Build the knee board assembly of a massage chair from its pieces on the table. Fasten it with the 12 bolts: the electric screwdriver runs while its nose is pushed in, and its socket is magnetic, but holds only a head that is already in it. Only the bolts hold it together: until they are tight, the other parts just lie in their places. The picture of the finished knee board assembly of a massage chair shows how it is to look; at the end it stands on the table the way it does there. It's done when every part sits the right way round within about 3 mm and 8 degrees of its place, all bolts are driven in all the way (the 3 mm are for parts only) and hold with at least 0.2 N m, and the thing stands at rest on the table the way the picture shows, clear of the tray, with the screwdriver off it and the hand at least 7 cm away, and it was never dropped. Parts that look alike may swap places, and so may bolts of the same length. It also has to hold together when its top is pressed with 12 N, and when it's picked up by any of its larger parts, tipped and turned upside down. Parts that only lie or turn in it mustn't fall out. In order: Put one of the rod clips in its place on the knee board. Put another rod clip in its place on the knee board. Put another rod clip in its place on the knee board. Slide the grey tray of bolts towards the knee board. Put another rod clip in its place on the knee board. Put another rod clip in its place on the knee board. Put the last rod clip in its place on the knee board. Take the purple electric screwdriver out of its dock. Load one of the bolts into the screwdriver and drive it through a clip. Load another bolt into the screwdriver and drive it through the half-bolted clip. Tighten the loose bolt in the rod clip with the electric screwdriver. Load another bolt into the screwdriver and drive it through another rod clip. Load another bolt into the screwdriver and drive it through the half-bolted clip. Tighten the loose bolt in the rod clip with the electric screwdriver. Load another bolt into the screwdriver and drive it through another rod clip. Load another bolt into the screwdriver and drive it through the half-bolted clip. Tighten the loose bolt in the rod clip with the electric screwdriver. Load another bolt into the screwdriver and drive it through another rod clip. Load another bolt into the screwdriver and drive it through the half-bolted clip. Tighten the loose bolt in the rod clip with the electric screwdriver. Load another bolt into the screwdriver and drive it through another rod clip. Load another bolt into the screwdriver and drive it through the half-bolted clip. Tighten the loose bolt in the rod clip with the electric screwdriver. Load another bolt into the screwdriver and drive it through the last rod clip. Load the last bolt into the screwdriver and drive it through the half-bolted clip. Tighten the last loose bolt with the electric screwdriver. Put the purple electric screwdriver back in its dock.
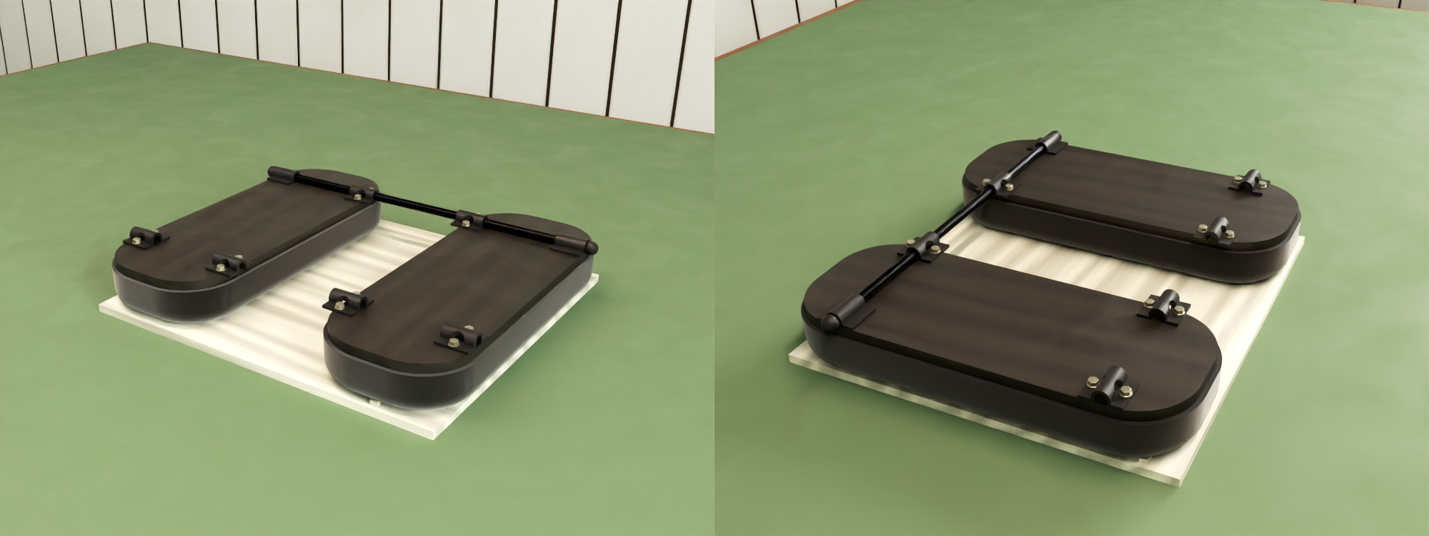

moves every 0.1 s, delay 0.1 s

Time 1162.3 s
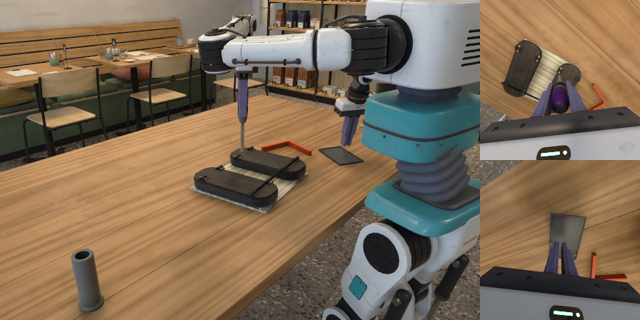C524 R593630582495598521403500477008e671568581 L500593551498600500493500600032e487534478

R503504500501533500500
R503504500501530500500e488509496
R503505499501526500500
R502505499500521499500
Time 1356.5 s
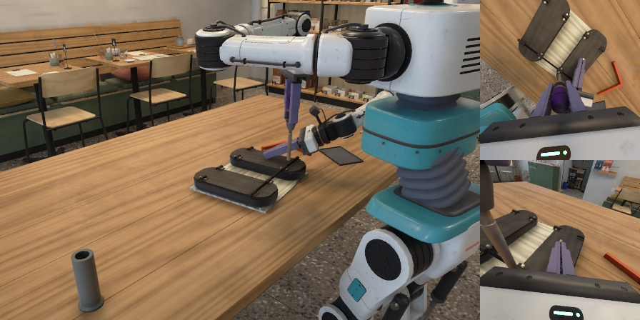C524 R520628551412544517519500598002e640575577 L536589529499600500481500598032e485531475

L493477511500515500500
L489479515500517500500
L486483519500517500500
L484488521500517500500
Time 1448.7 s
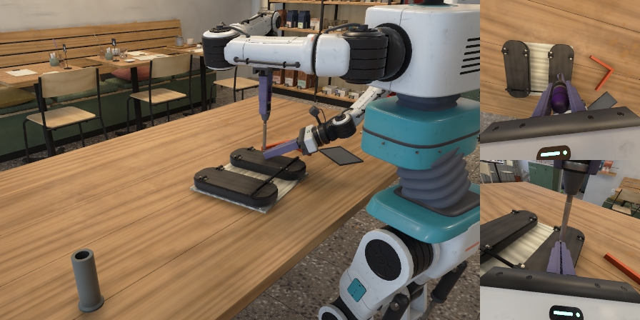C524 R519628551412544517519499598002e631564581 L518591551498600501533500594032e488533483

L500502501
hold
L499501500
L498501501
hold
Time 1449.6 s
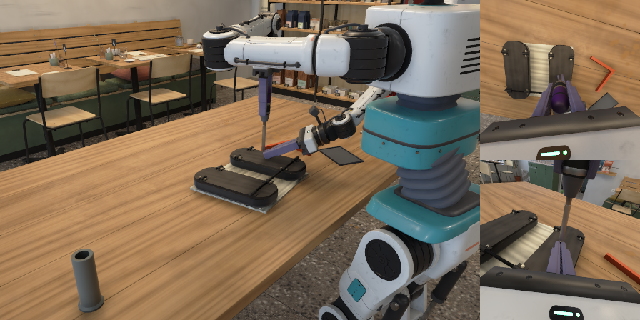C524 R519628551412544517519499598002e631564581 L518592550498600501533500594032e488533482

L501501501499494499500
L501501503499491499500
L501501504500489500500
L500501503501494500500
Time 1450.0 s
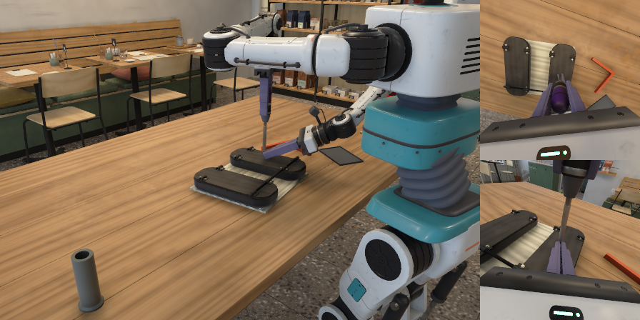C524 R519628551412544517519499598002e631564581 L518592551498600500526501597032e489534483

L498501502501504500500
L497501501500512500500
L496501500500516500500
L497501499500516500500
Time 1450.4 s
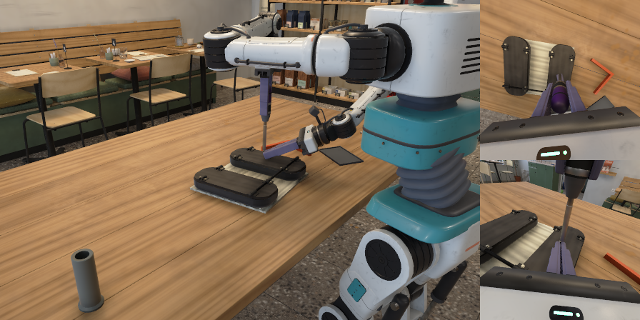C524 R519628551412544517519499598002e631564581 L518592551498600500532500595032e489534483

L500501499500514500500
L501502499500505500500
L501502500500493500500
L501502500500490500500
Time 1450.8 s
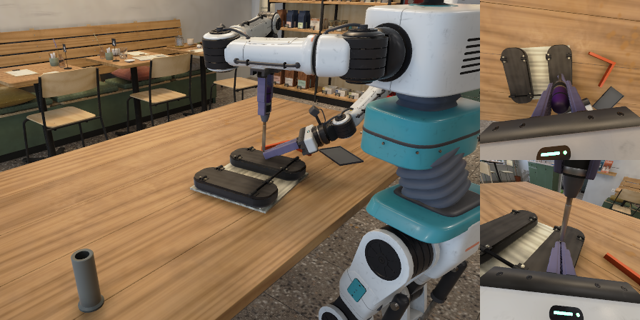C524 R519628551412544517519499598002e631564581 L518592551498600501543500590032e488534483

hold
L500502500
L499502500499499499500
hold
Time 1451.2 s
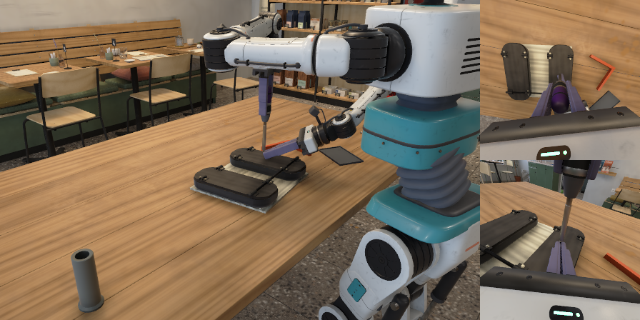C524 R519628551412544517519499598002e631564581 L518592551498600501537500593032e488534483

L500502500
L500502500500500500500
hold
hold
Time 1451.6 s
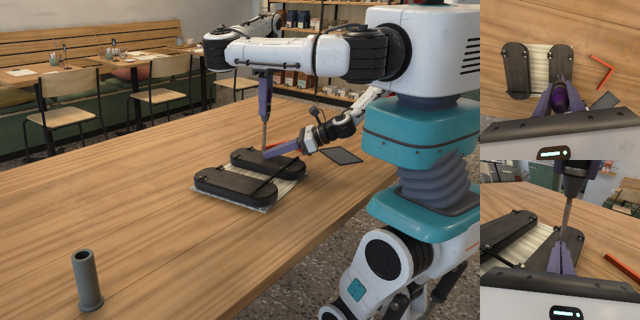C524 R519628551412544517519499598002e631564581 L518592551498600501537500593032e489534483

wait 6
L500499501
L500496501
L501493501
L502493500
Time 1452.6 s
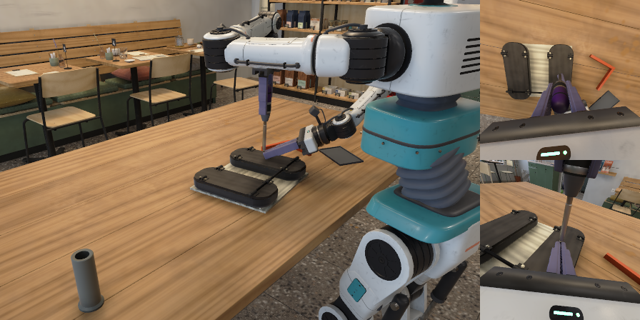C524 R519628551412544517519499598002e631564581 L518591551499600500537500593032e489534483

L504495498
L505496497
hold
hold
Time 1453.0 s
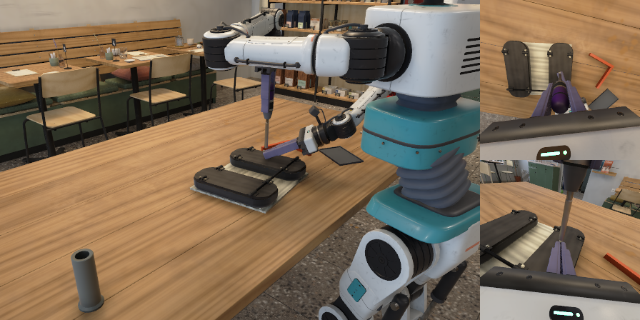C524 R519628551412544517519499598002e631564581 L520589550498600501537500593032e489533483

L500500500
hold
hold
hold
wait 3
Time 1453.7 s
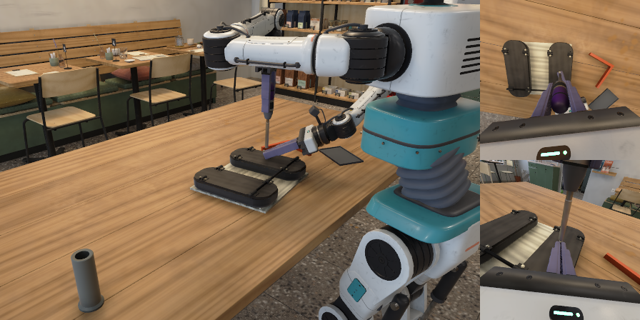C524 R519628551412544517519499598002e631564581 L520589550499600501537500593032e489533483

hold
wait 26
L496501501e500497499
Re499501499 L494503502
L495505502e500500499
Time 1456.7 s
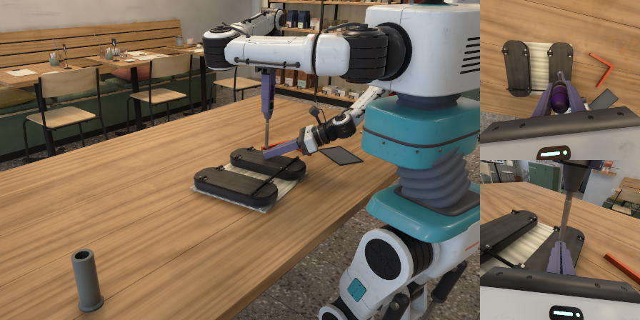C524 R519628551412544517518499598002e631564580 L519589550499600501537500593032e489533483

Re499502501 L496505502
L498502502e500498500
L500504499
L500501500
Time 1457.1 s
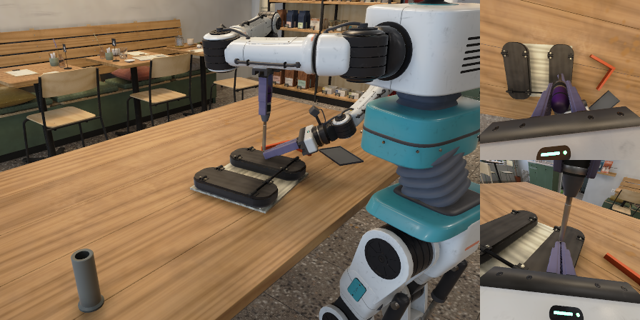C524 R519628551412544517519499598002e631564580 L518592551499600501537500593032e488533483

L500503500
L498501501
L497499501
L499499501
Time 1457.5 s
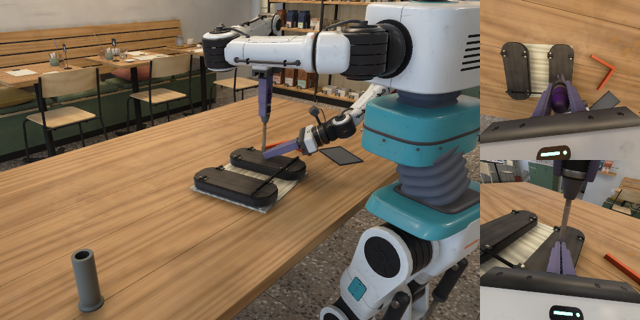C524 R519628551412544517519499598002e631564580 L518593551499600500537500593032e488534482

L501499502
L502499502
L502499502
L501499500501496500500
